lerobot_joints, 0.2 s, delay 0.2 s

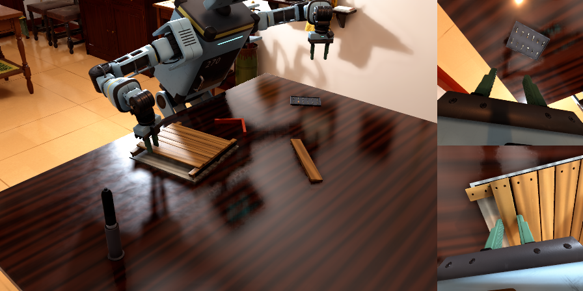R joints -26 65 57 108 87 -95 -12, 278 -576 53, -4 18 -98, -16 97 18, 28. L joints 129 72 -85 118 -81 101 2, 430 358 211, 0 0 -100, -71 -71 0, 54. Torso joints 362. Base. Camera 1471 -1511 920, -58 64 -50, 74 67 0
{"right_j1.pos": -26.4, "right_j2.pos": 64.7, "right_j3.pos": 57.1, "right_j4.pos": 107.7, "right_j5.pos": 86.7, "right_j6.pos": -94.9, "right_j7.pos": -12.4, "right_grip.pos": 25, "left_j1.pos": 129.5, "left_j2.pos": 71.5, "left_j3.pos": -85.0, "left_j4.pos": 117.7, "left_j5.pos": -81.0, "left_j6.pos": 100.6, "left_j7.pos": 2.1, "left_grip.pos": 49, "t1.pos": 362.0, "forward.pos": 0.0, "left.pos": 0.0, "turn_left.pos": 0.0}

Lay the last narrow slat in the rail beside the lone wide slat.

{"right_j1.pos": -26.4, "right_j2.pos": 64.7, "right_j3.pos": 57.1, "right_j4.pos": 107.7, "right_j5.pos": 86.7, "right_j6.pos": -94.9, "right_j7.pos": -12.4, "right_grip.pos": 39, "left_j1.pos": 129.5, "left_j2.pos": 71.5, "left_j3.pos": -85.0, "left_j4.pos": 117.7, "left_j5.pos": -81.0, "left_j6.pos": 100.6, "left_j7.pos": 2.1, "left_grip.pos": 49, "t1.pos": 362.0, "forward.pos": 0.0, "left.pos": -0.2, "turn_left.pos": 0.0}
